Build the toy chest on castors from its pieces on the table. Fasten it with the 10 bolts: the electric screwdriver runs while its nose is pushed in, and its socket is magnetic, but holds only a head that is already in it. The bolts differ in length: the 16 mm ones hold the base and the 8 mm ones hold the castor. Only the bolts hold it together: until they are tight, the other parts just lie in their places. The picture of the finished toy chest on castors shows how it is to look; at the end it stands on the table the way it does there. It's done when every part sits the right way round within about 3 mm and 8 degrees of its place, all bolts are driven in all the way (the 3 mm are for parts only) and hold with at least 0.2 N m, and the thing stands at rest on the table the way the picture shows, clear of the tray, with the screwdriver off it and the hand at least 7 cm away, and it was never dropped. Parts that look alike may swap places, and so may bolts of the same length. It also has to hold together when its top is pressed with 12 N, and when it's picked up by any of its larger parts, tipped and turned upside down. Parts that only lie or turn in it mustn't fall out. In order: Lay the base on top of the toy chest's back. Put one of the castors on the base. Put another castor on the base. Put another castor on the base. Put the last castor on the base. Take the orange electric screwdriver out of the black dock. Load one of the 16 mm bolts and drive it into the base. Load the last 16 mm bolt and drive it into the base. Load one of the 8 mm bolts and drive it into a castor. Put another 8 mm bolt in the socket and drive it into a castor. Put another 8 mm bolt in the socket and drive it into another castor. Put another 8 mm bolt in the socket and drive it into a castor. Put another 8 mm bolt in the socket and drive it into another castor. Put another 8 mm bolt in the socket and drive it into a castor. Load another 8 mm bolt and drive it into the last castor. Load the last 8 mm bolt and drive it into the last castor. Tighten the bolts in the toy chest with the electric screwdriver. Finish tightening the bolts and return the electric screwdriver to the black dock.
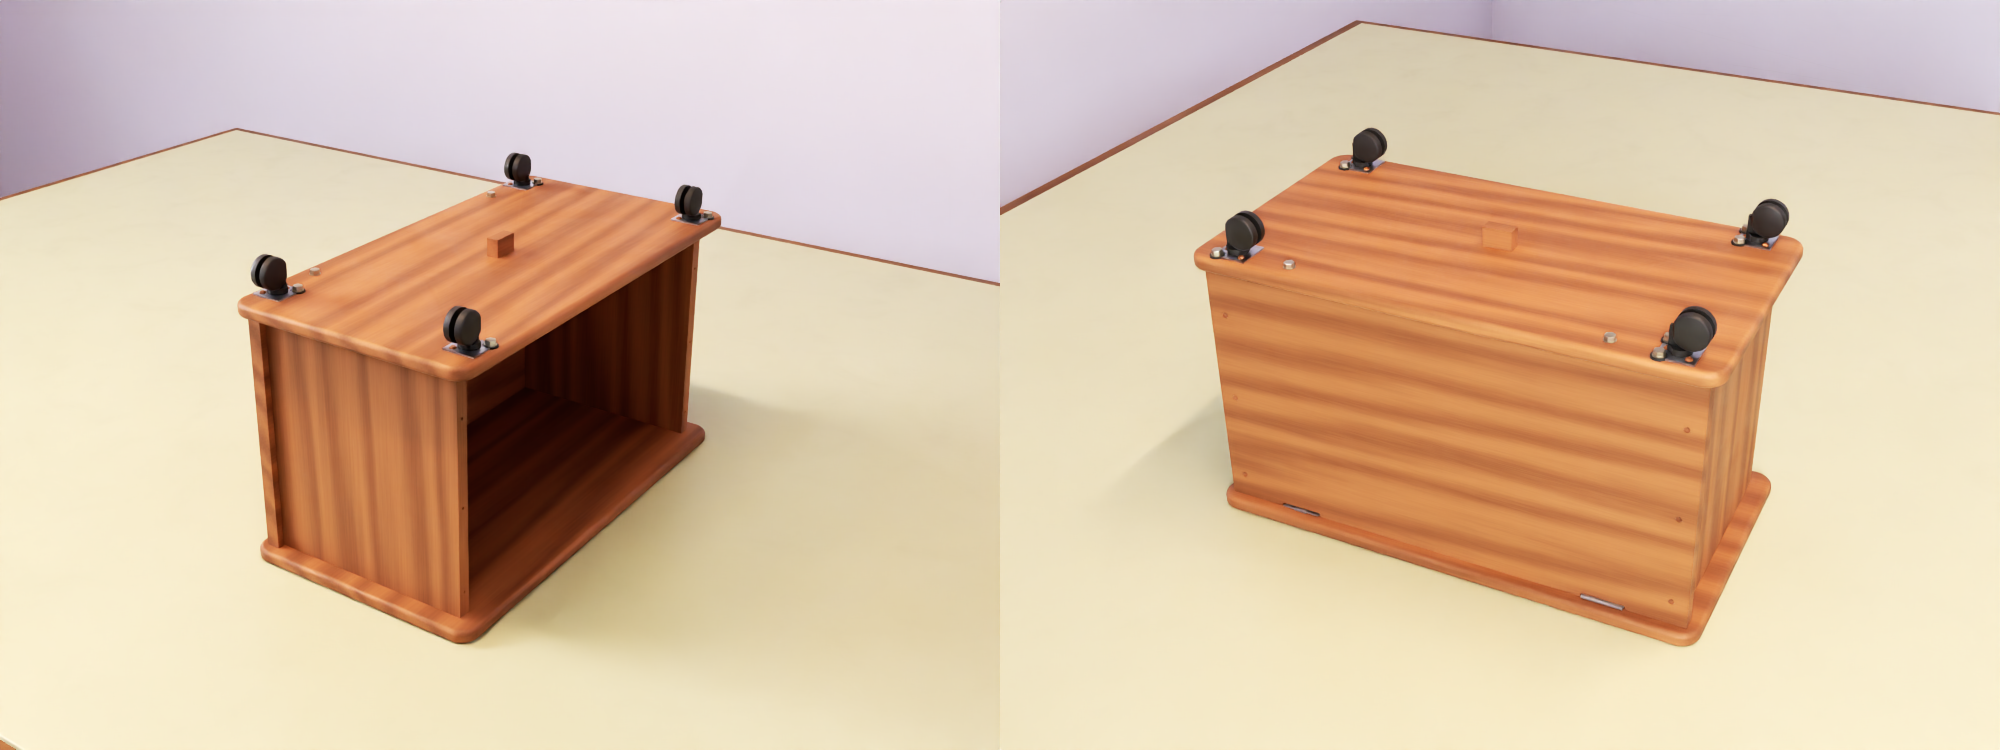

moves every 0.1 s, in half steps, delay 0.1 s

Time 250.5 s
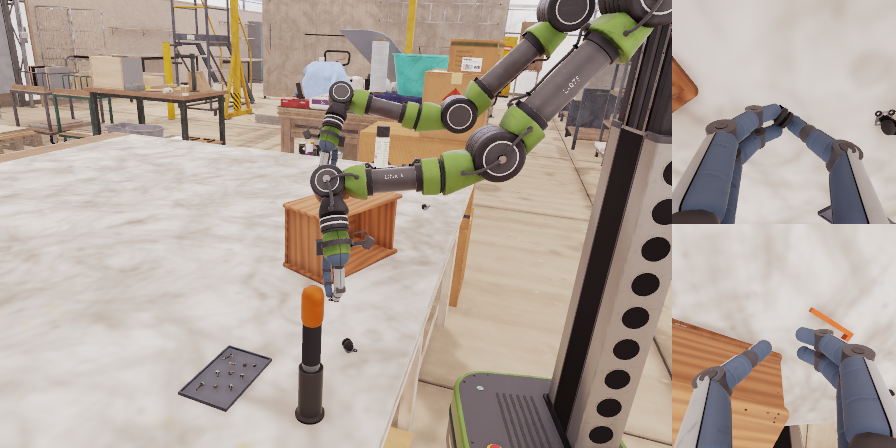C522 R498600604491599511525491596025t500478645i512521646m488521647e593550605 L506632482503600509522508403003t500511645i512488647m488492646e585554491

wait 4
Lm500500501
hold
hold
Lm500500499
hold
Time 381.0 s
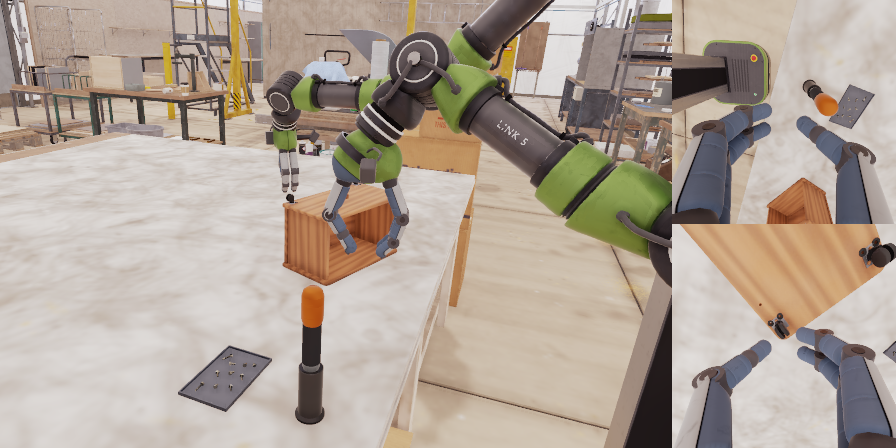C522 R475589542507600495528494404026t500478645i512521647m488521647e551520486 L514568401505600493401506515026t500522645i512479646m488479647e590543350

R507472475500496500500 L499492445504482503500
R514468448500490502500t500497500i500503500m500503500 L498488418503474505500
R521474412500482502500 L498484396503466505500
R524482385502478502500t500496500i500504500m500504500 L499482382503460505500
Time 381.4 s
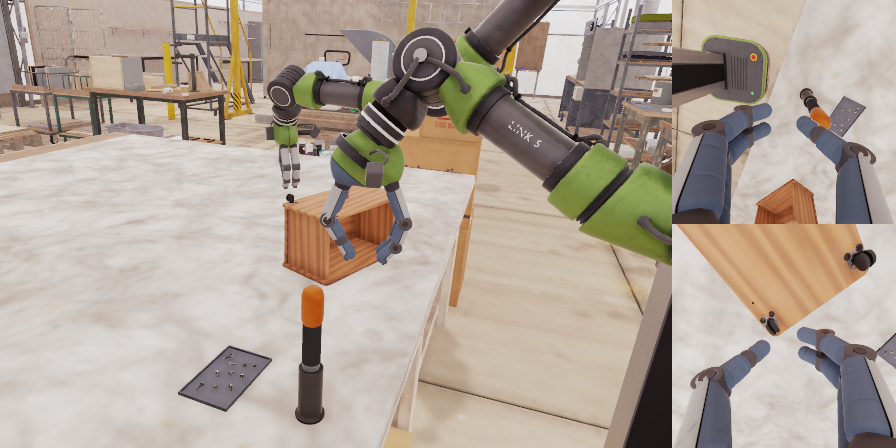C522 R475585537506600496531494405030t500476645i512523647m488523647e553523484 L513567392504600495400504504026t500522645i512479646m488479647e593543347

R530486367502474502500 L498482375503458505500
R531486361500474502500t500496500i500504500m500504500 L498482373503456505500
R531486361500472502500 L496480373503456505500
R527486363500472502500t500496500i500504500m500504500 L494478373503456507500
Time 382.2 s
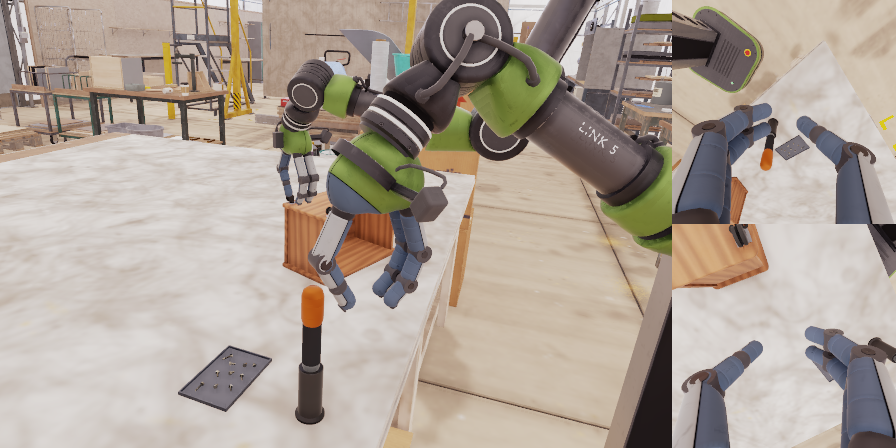C522 R484580491504600499559496419046t500468645i512531647m488531647e574537463 L510561352500600502410500457026t500522645i512479646m488479647e604542345

R527494363500474502500t500497500i500504500 L501496472500490502500
R526494365500472502500t500496500i500504500m500504500 L503498486
R527494363500472502500t500496500i500504500m500504500
R529494361498472502500t500496500i500504500m500504500
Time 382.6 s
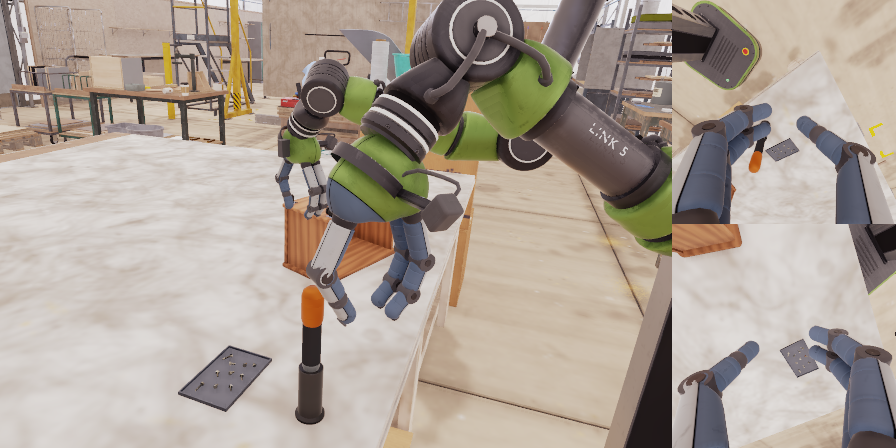C522 R488579468503600500571498430054t500464645i512535647m488535647e582540457 L510560347499600502412500452026t500522645i512479646m488479647e604542346

R531494359498472502500t500497500m500503500
R531492361498472502500t500497500i500503500m500503500
R529492363500474502500
R528494365500474502500
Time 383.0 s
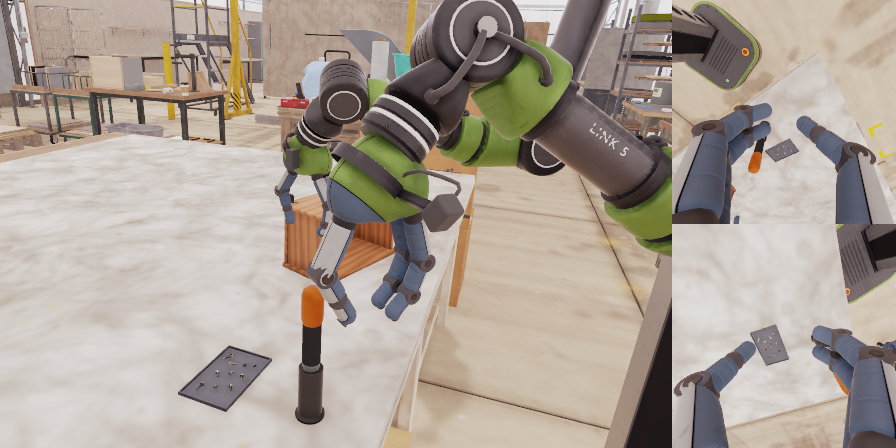C522 R492578444502600500582498442061t500460645i512538647m488538647e587541453 L510560346499600502412500452026t500522645i512479646m488479647e604542346

R528496365500472502500
R530496365498472502500
R530496365498472502500
R529498373498474502500
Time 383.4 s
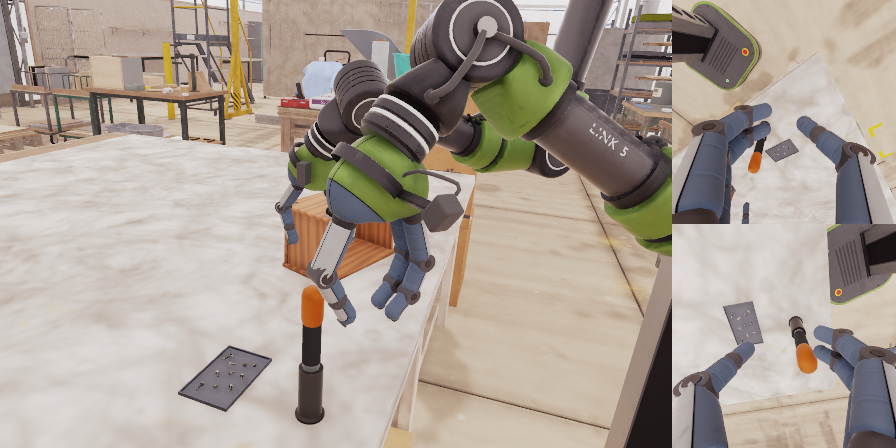C522 R496578420501600501590500456062t500459645i512539647m488539647e588541449 L510560346499600502412500452026t500522645i512479646m488479647e604542346

R523514403498480502500
R516530440498488502500
R510534471
R506524489 L502498502
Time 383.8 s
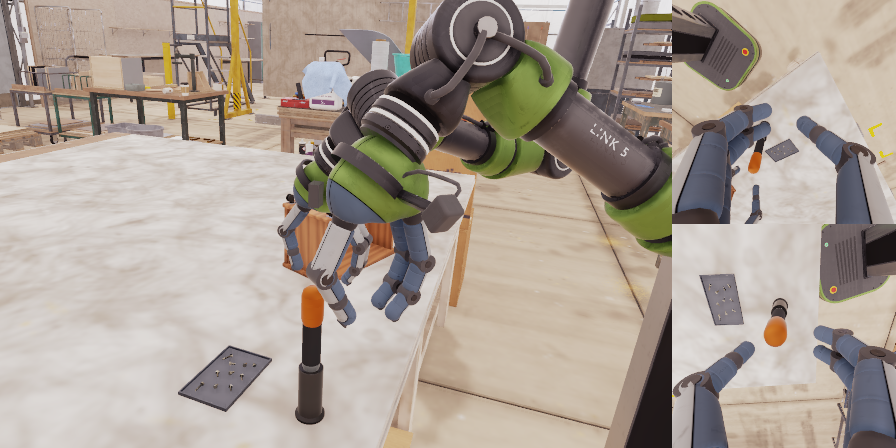C522 R499580404500600500594500466062t500459645i512539647m488539647e587540445 L510560346499600502412500452026t500522645i512479646m488479647e604542346

R504512499
hold
hold
hold
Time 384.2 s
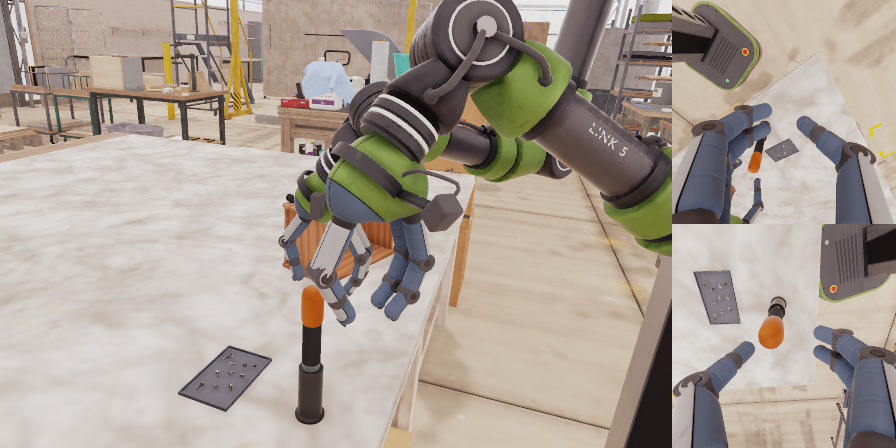C522 R500583404500600500594500466062t500459645i512539647m488539647e587540445 L510560346499600502412500452026t500522645i512479646m488479647e604542346

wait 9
R500502502
R495510503
R489524506
R482542507502498498500
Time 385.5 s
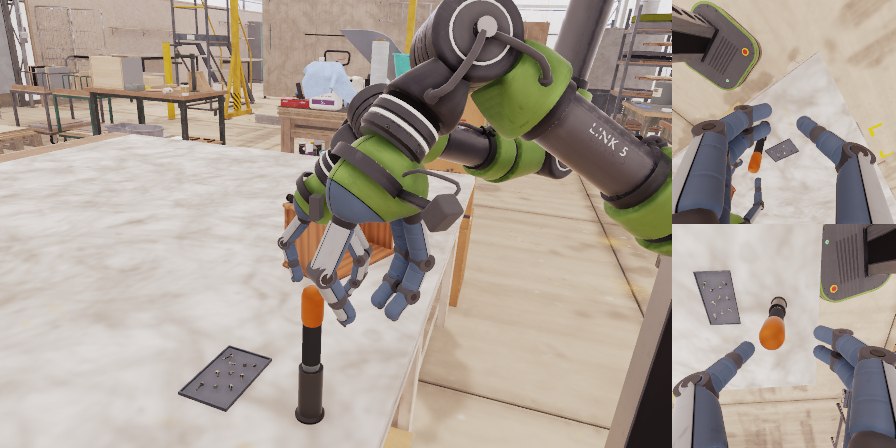C522 R499584404500600500594500466062t500459645i512539647m488539647e587540445 L510560346499600502412500452026t500522645i512479646m488479647e604542346

R482554509t500501500i500499500m500499500
R489562506
R495562505t500502500
R500562502t500505500i500496500m500496500
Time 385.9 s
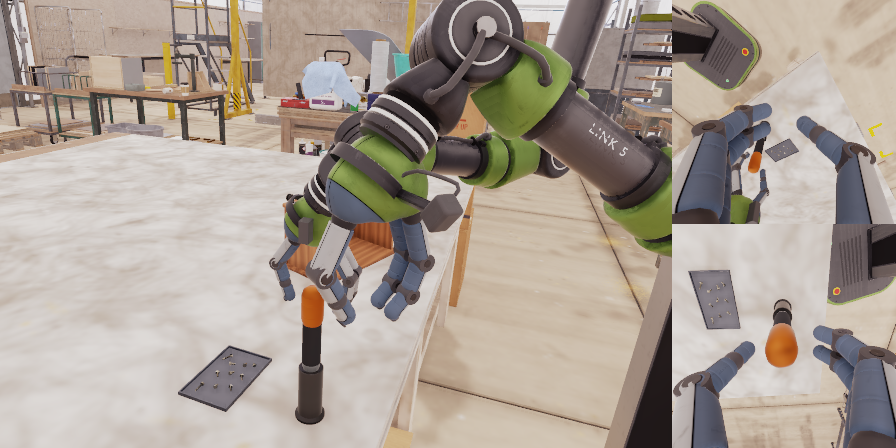C522 R496593405501600501595499467061t500460645i512539647m488539647e586540445 L510560346499600502412500452026t500522645i512479646m488479647e604542346

R502558500t500509499i500493499m500493499
R502554498t500511498i500491499m500491499
R503546496t500498500i500501500m500501500
R502534498
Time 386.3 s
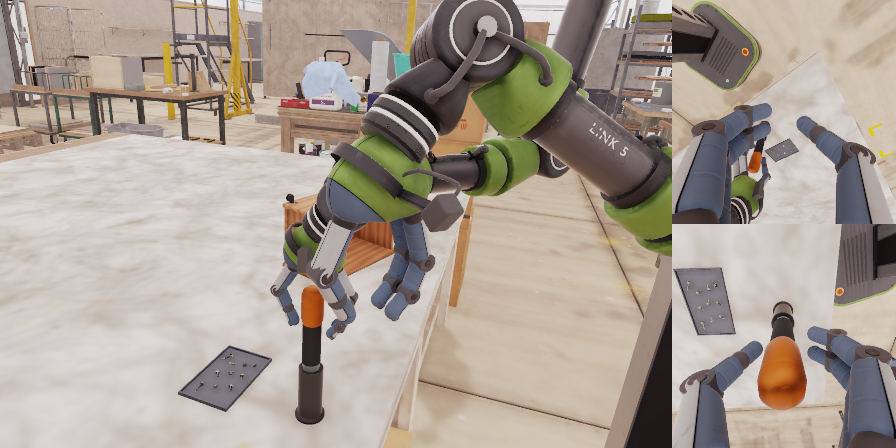C522 R496603405501600501594500467045t500470644i512532646m488532646e585540445 L510560346498600502412500452026t500522645i512479646m488479647e604542346

R504520499
R504510501
hold
hold
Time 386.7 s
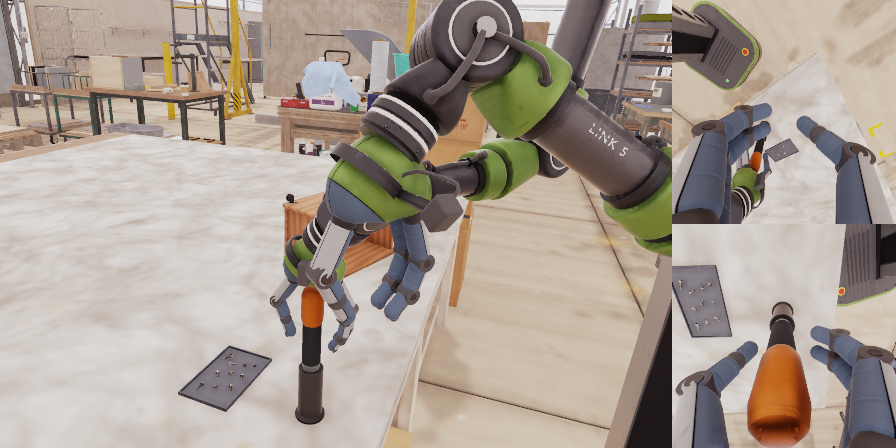C522 R496607404501600501595500467056t500463645i512536646m488536646e585540444 L510560346499600502412500452026t500522645i512479646m488479647e604542346

hold
R502498500
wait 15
R502504502
R501510504
R502512502
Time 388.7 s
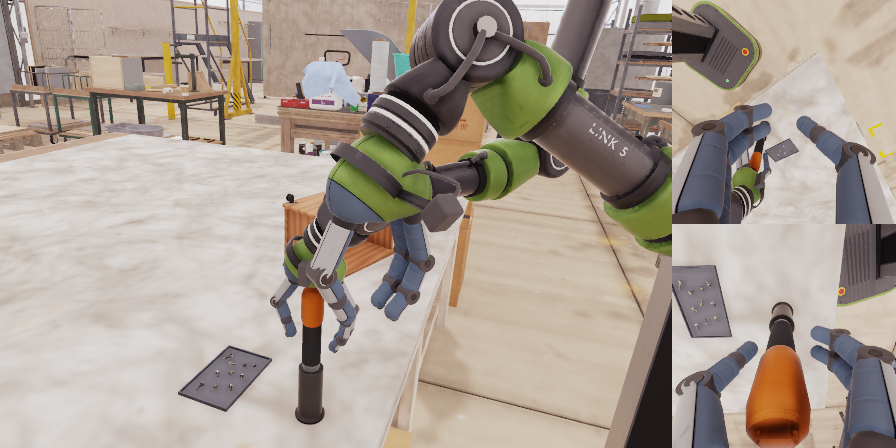C522 R496607404501600501595500467056t500463645i512536646m488536646e585540444 L510560346499600502412500452026t500522645i512479646m488479647e604542346

R502510502
R504508501
R504510501
hold
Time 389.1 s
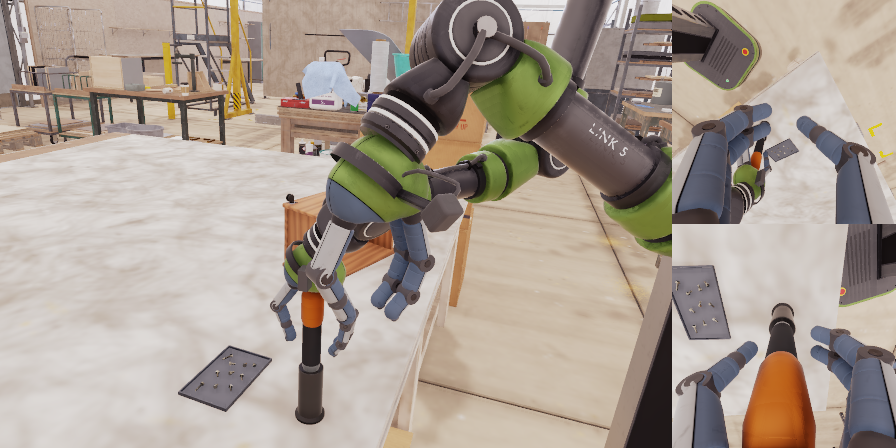C522 R496609405501600501595500467056t500463645i512536646m488536646e585540444 L510560346499600502412500452026t500522645i512479646m488479647e604542346

hold
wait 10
R502500502t500505500i500495500m500495500
Rt500508500i500493500m500493500
R502500502502500498500t500506499i500495499m500495499
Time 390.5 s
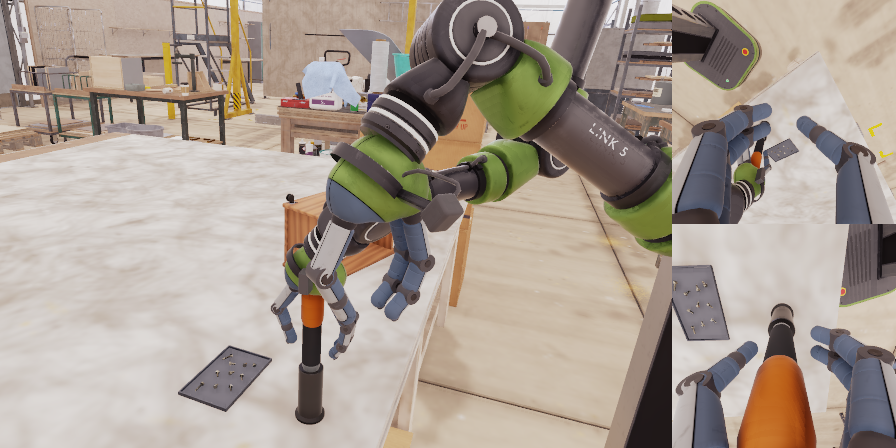C522 R497610405501600501595500467054t500464645i512535647m488535646e585540444 L510560346499600502412500452026t500522645i512479646m488479647e604542346

R502502502t500514497i500489498m500489498
R502502500t500514497i500489498m500489498
Rt500518495i500485497m500485497
R504502501t500517494i500487497m500487497
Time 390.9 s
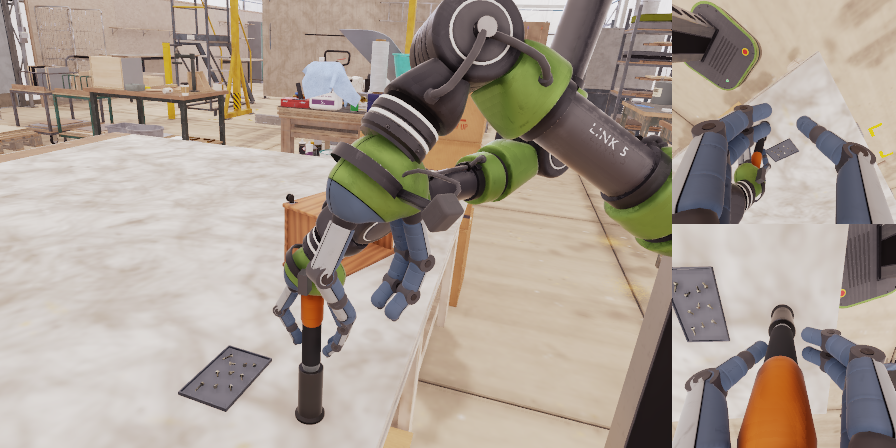C522 R496611405501600502595500467031t500476644i512524645m488524645e584539444 L510560346499600502412500452026t500522645i512479646m488479647e604542346

Rt500519493i500488497m500488497
Rt500519494i500491498m500489498
R506506499i500491498m500489497
R506508499t500519493
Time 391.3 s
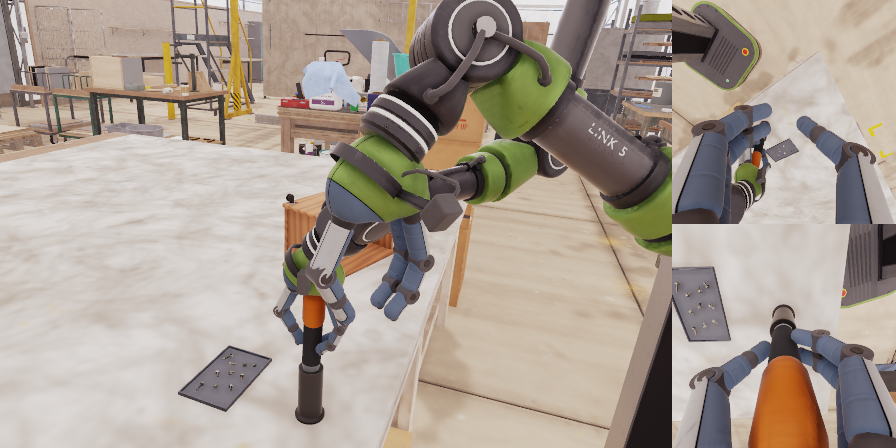C522 R496611405501600502594500467020t500479643i512516644m488517645e584539444 L510560346499600502412500452026t500522645i512479646m488479647e604542346

R506510501m500489496
R506512501
hold
hold
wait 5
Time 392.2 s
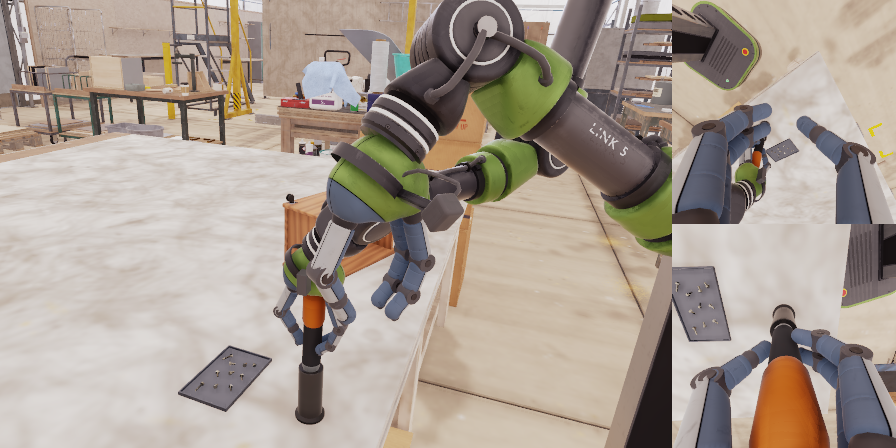C522 R496611405501600502594500467020t500480643i512516644m488517644e584539444 L510560346499600502412500452026t500522645i512479646m488479647e604542346

hold
hold
hold
Rm500488496
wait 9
R506504501
R504490501
R502468500
R502442500t500518493
R500418498i500489496
R502404498m500486495
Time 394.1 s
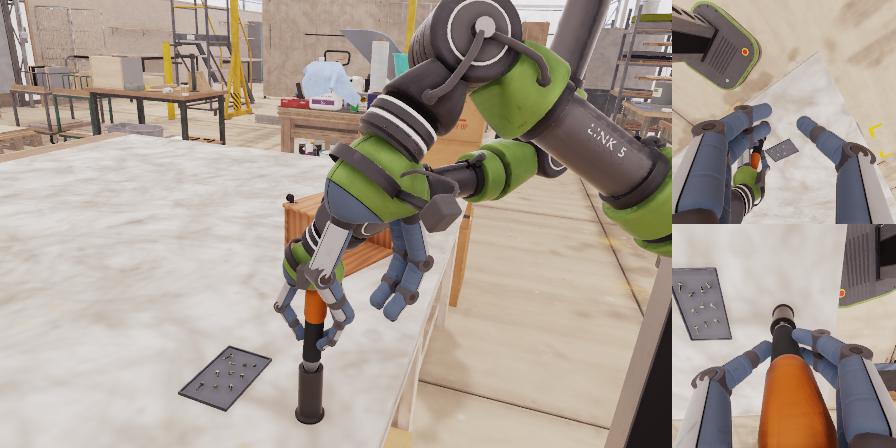C522 R496607405501600502594499467020t500481643i512517645m488519645e585540444 L509560346499600502412500452026t500522645i512479646m488479647e604542346

R500400498
R500402498
R500418498
R500438498
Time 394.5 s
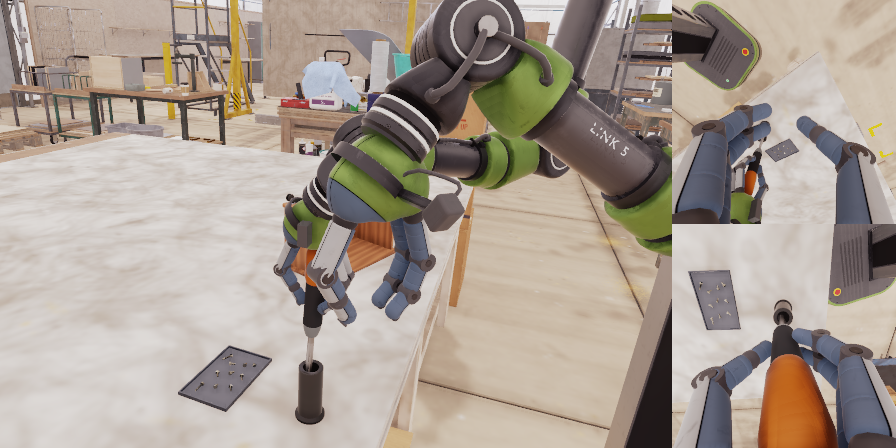C522 R496591405501600502595500467020t500481643i512517645m488519645e585540444 L510560346499600502412500452026t500522645i512479646m488479647e604542346

R502460500
hold
hold
R502496500
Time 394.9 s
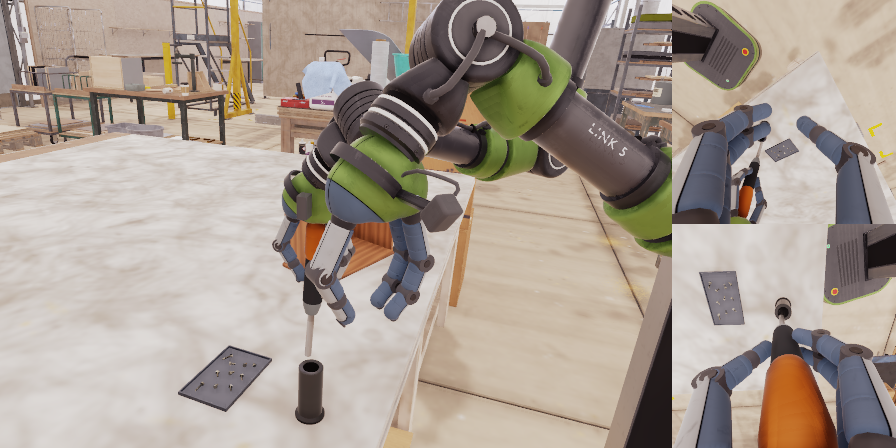C522 R496583404501600502595499467020t500481643i512517645m488519645e584539444 L510560346499600502412500452026t500522645i512479646m488479647e604542346

Rt500516494
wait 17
Rm500486494
hold
hold
hold
hold
hold
hold
hold
hold
hold
hold
Ri500489495
hold
hold
hold
hold
hold
hold
hold
hold
hold
hold
hold
hold
Rt500515495
hold
Rm500485494
hold
R502500500t500516494
